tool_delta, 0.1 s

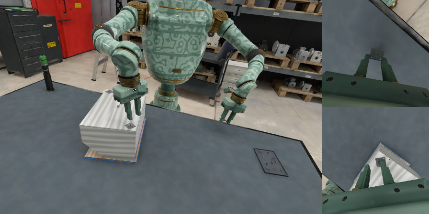R -62 360 544, 12 99 2, -71 10 -70, 27. L 385 499 764, -19 98 -2, 97 19 12, 31. Base. Camera 574, 5 51 86, 100 -10 0

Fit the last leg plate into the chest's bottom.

R500471478515510494500 L502489472514500512494
